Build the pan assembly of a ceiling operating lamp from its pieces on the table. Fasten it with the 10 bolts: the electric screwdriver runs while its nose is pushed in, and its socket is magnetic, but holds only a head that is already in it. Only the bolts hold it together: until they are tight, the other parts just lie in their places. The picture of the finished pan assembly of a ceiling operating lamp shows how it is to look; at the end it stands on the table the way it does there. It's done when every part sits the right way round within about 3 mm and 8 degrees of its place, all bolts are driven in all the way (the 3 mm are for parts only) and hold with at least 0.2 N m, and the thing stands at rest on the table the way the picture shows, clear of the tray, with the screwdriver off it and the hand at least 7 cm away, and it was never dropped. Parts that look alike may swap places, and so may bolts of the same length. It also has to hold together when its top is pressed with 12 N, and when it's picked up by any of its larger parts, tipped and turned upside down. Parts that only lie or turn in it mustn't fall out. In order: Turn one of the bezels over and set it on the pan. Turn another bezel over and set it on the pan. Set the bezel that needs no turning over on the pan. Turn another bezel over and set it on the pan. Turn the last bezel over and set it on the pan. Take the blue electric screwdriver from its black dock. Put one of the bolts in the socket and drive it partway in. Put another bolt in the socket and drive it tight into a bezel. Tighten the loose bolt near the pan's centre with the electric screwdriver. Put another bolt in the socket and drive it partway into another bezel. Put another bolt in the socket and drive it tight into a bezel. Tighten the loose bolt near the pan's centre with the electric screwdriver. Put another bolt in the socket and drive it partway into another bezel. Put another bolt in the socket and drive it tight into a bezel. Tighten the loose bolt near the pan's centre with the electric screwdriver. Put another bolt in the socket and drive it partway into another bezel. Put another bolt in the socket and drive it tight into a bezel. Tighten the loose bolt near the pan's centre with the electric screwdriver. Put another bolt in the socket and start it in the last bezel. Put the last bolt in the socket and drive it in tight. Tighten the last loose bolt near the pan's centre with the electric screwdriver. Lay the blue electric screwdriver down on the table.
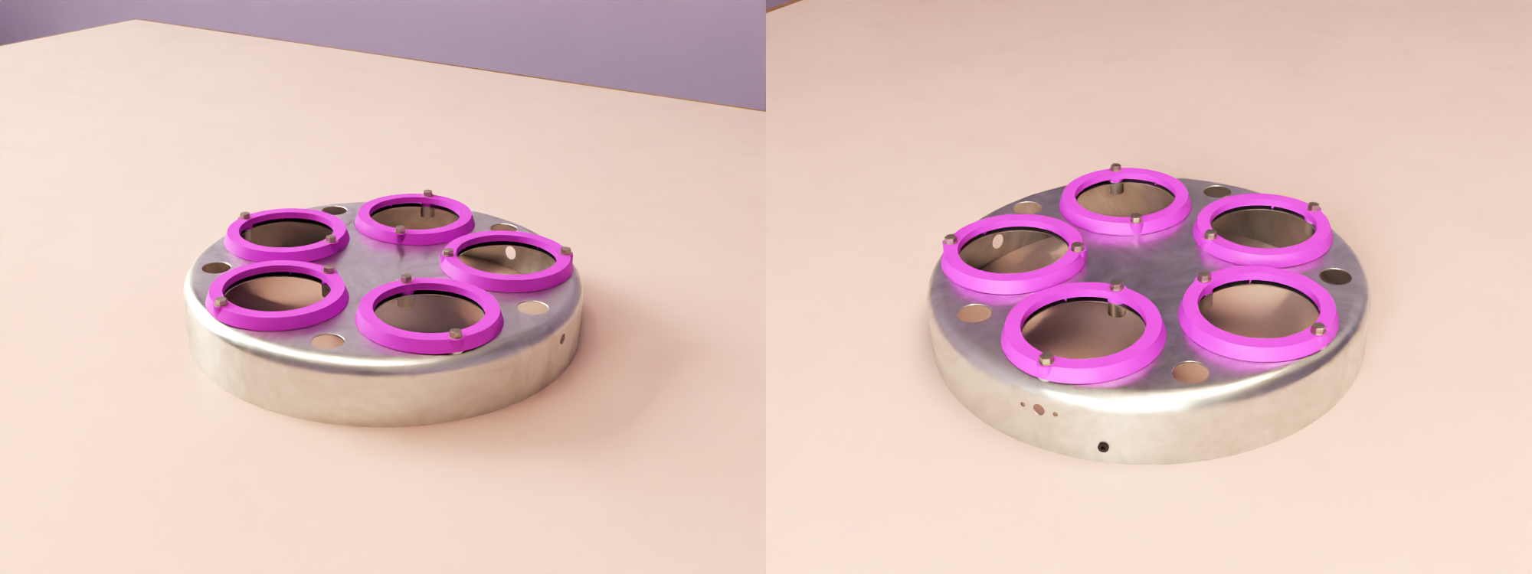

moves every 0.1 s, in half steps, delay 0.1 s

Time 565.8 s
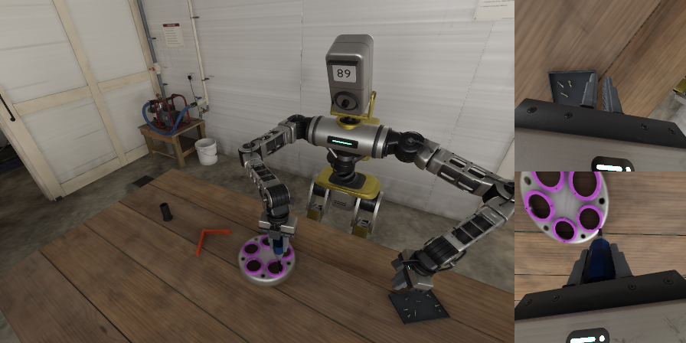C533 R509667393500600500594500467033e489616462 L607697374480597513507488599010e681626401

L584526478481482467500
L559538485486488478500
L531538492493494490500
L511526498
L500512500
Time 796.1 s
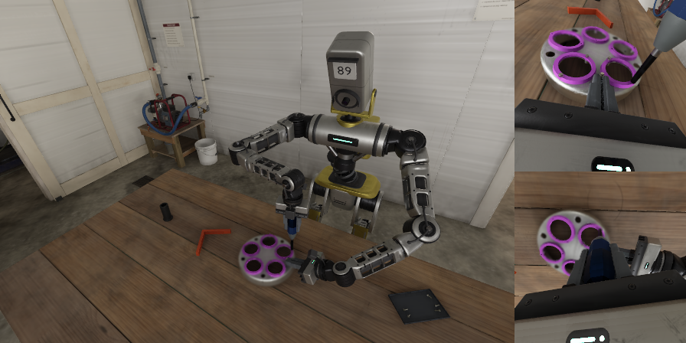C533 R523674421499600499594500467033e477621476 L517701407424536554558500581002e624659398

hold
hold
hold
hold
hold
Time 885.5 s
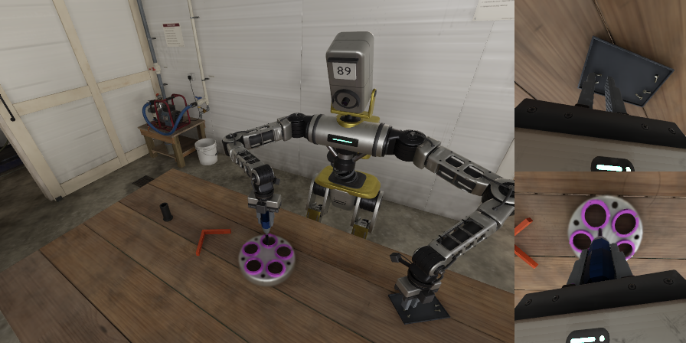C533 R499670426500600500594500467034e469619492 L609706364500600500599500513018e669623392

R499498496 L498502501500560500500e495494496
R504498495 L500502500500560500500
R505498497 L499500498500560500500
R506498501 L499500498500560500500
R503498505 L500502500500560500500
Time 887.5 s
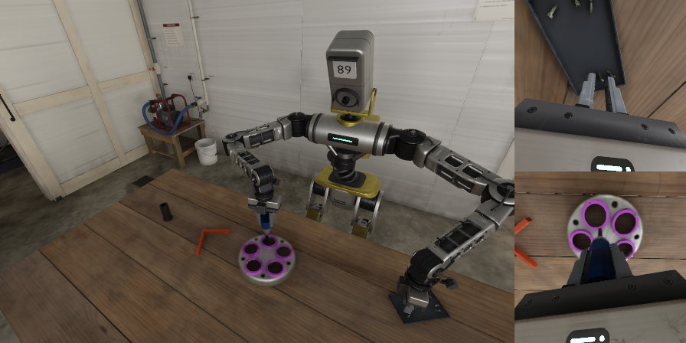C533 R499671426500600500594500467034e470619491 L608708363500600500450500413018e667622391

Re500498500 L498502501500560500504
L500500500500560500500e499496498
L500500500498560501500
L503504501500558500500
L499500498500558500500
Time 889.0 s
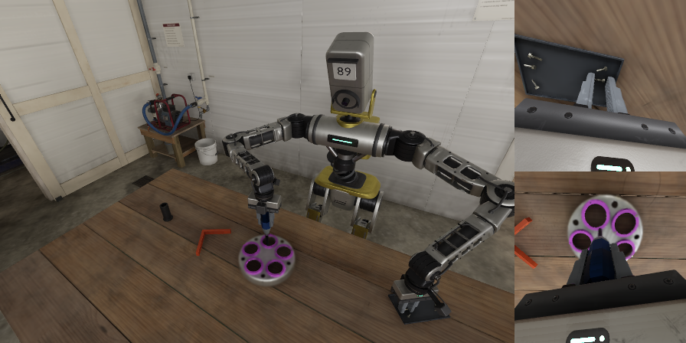C533 R499671426500600500594500467034e470619491 L608711363500600500400500491020e666623390

hold
hold
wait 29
L500500500500500500496
hold
L500502500500500500496
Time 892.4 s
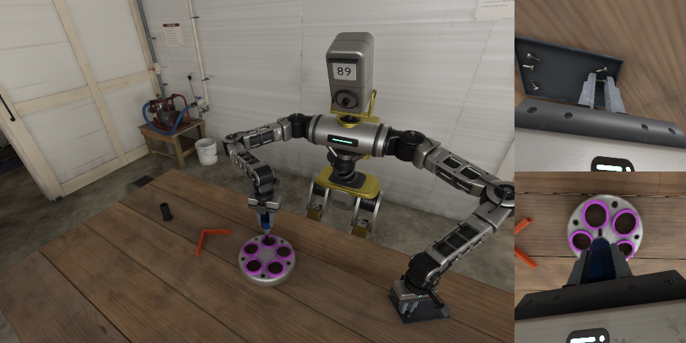C533 R499671426500600500594500467034e470619491 L607712363500600500400500491016e666623390

hold
hold
hold
L500502500500500500506
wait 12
L501498502500502500500
R500500500 L501486502500508500500
R502500499 L501478504500518500500
R502502499 L501482509500534500500
L503494512500548500500e506490501
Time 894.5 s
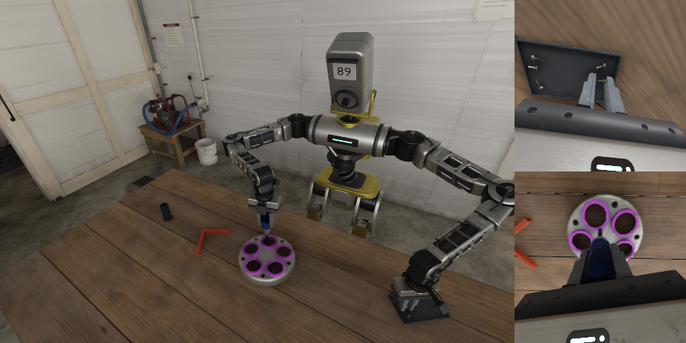C533 R499671426500600500594500467034e470619491 L608708364500600500400500505016e667622390

R500502500e500494500 L503500512500552500500
L503502512500548500500
R498500501 L504506509500536500500
L503512505500522500500
R500500500 L501514502
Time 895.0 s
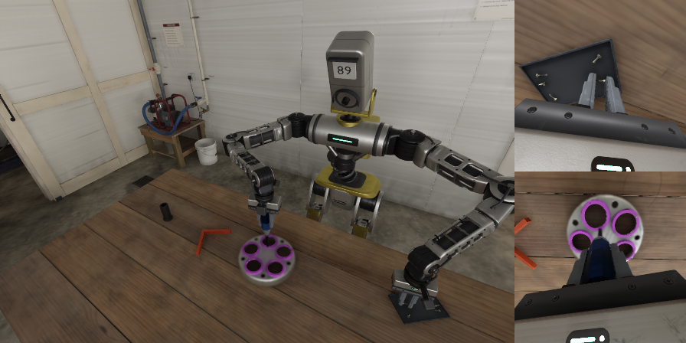C533 R499672426500600500594500467034e470619491 L608710367500600500409500541016e668620390

L501514502
L500508500500500500500
L500502500500500500514
L498500501500500500505
L500500500500500500496
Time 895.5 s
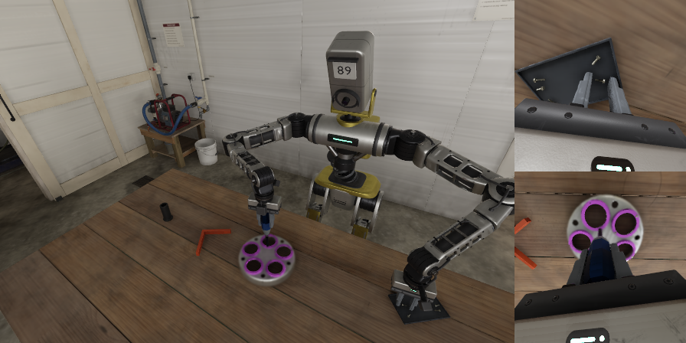C533 R499672426500600500594500467034e470619491 L608711367500600500409500542028e667621390

hold
hold
L500500500500500500497
hold
hold
hold
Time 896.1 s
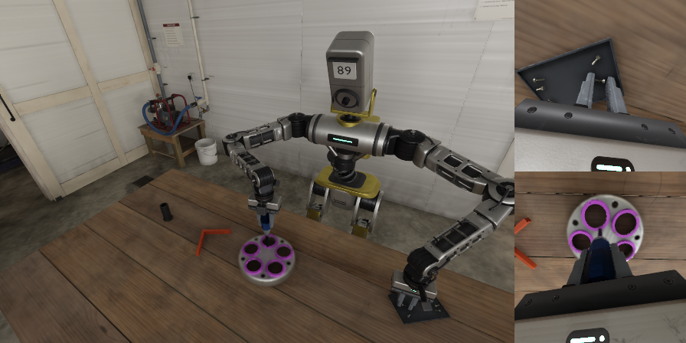C533 R499672426500600500594500467034e470619491 L608712367500600500409500542020e667621390

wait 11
L500494500
L500474500500498500500
L500462500500488500500
L500470500500466500500
L500486500500442500503
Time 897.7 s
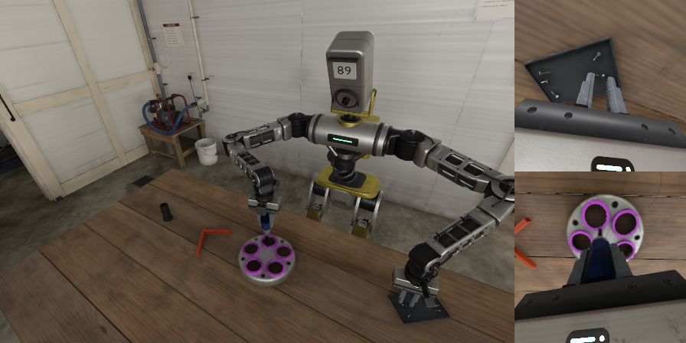C533 R499672426500600500594500467034e470619491 L608706367500600500405500531020e669619391

L500496500500424500500
L503500501500416500495
L502500499500412500500
L502500499500410500500
L502502499500410500500
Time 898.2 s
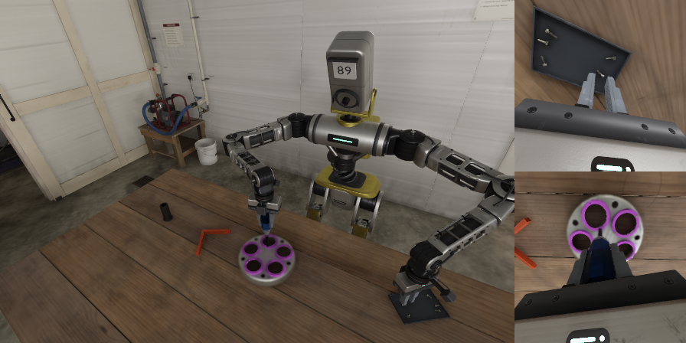C533 R499672426500600500594500467034e470619491 L609705367500600500410500457018e670620392

L502500499500410500500e500498500
L500500500500410500500
L500500500500410500503
L503502501500410500500
L502500499500410500496
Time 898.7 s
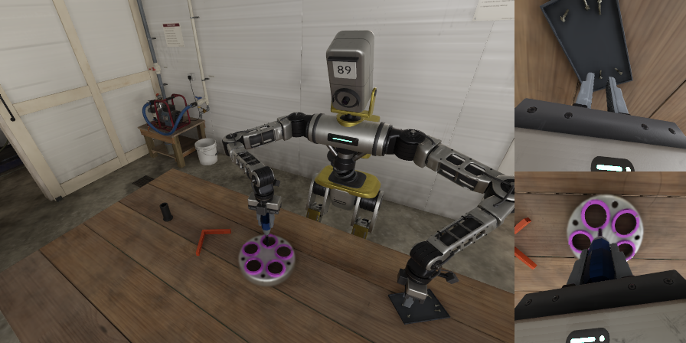C533 R499672426500600500594500467034e470619491 L609705366500600500471500404021e670621392

L500500500500410500500
L502500499500410500497e500496500
L502500499500410500500
L502498499500410500500
L502500499500412500500
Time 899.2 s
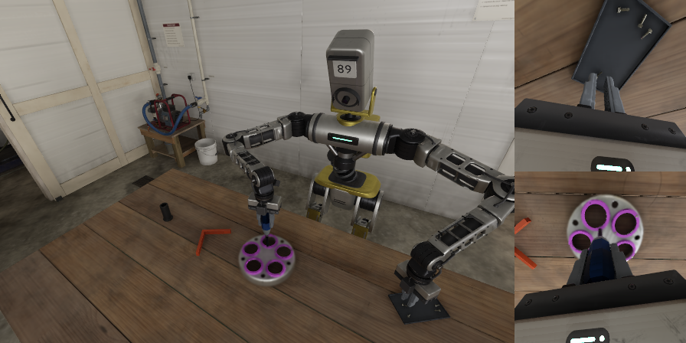C533 R499672426500600500594500467034e470618491 L610705366500600500551500414014e670621392

L502500499500412500500
L502500499500410500500
L502500499500410500503e502498499
L503500501500410500500
L501498502500410500496
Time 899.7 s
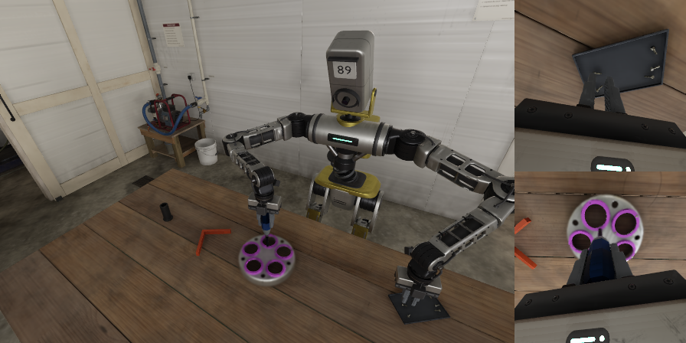C533 R499672426500600500594500467034e470619491 L610705366500600500598500480017e671622393

L500498500500410500500
L500500500500410500500
L500502500498410501500
L502502499500410500500e501498502
L502500499500412500500
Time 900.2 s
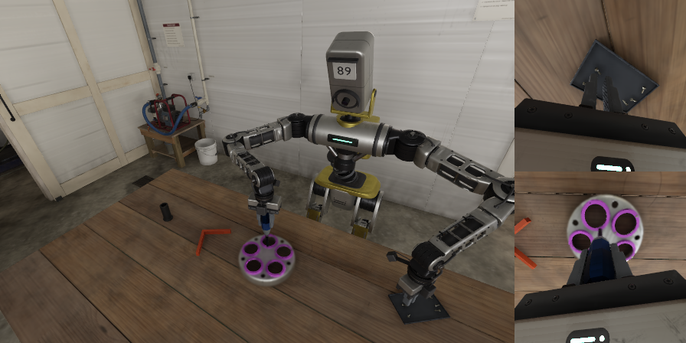C533 R499672426500600500594500467034e470619491 L610705366500600500581500559011e671623393

L500500500500414500503
L500502500500424500500
L500500500498436501496
L502500499500456500500
L502498499500472500500
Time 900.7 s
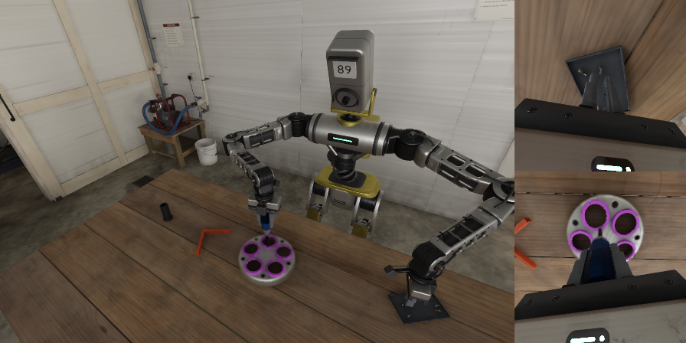C533 R499672426500600500594500467034e470619491 L611705366500600500531500595010e672623394

hold
hold
hold
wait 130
L500504500
L498516501
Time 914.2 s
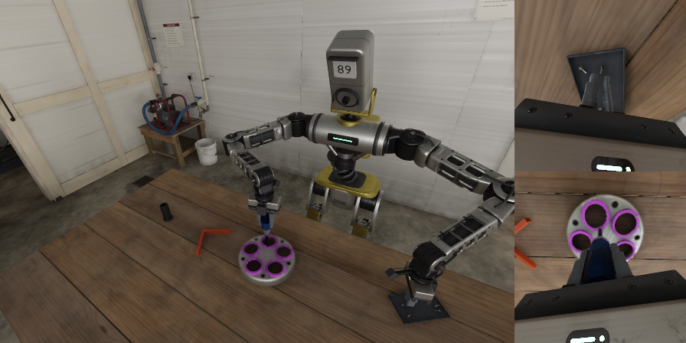C533 R499672426500600500594500467034e470619491 L611705366500600500526500597010e672623394

L498526501500502500500
L498526501e491502494
L499518498
L499510498
L501506502
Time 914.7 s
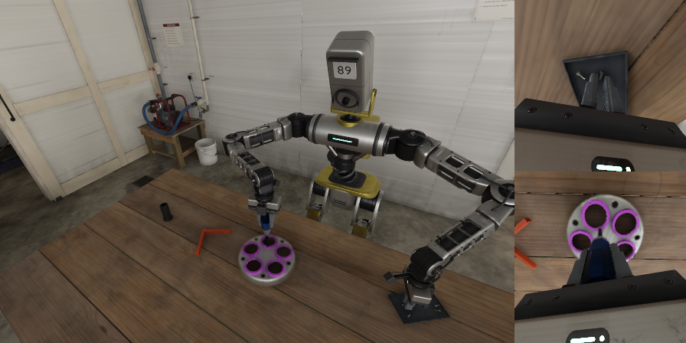C533 R499672426500600500594500467034e470619491 L610710366500600500526500596010e670624392

L501506502
hold
L500504500
L500504500
hold
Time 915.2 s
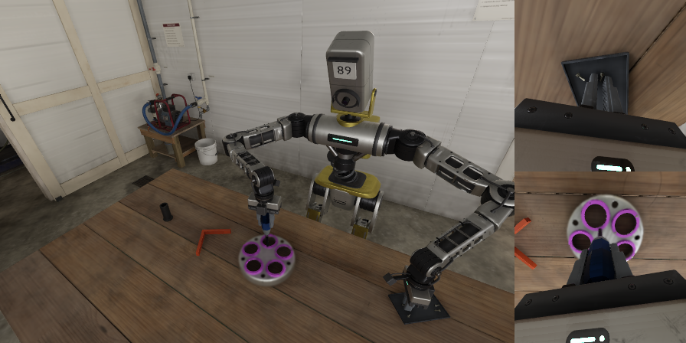C533 R499672426500600500594500467034e470619491 L610712366500600500526500596010e670625392

hold
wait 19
L500500500500500500490
L500502500
L500502500
hold
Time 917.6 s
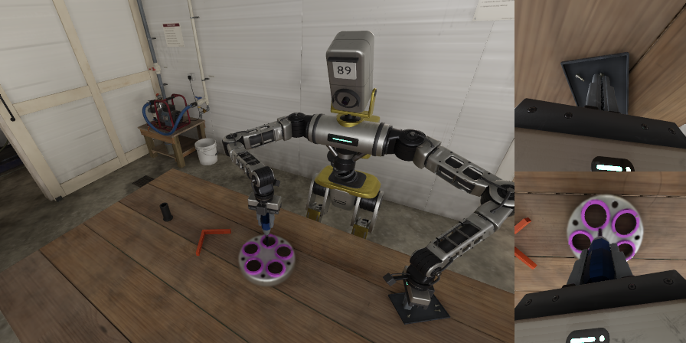C533 R499672426500600500594500467034e470619491 L610712366500600500526500596002e670625392

hold
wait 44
L498486501
R499500498 L495464503501502502500
R501500497 L473448513504504507500
L447446525508504512500
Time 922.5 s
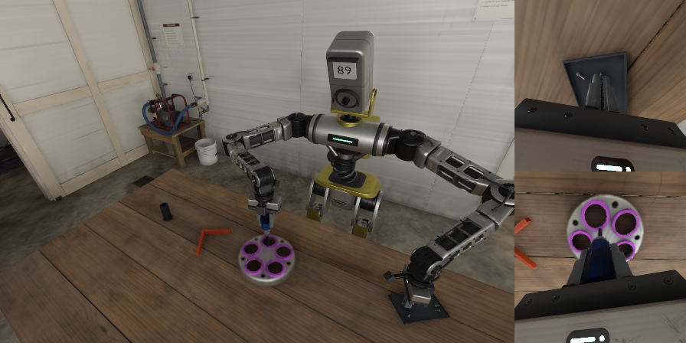C533 R499672426500600500594500467034e470619491 L609707367499600500527500596002e671623393

R502500499 L422460534511506517500
R503502501 L405480541514510522500
R501502502 L397492544515510523500
L396494542515508523500e452514479
R498502501 L397492544514508525500
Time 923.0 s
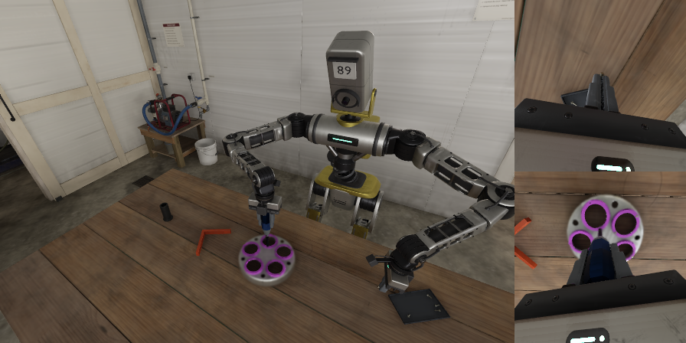C533 R500672426499600500594501467034e470619491 L586699377482598513535494594002e661626388

R497502499 L399490543514510525500
L402490543514510525500
R499504498 L403490545513508527500
R500506500 L402490543513508527500
R500508500 L399492543512508526500e442524495
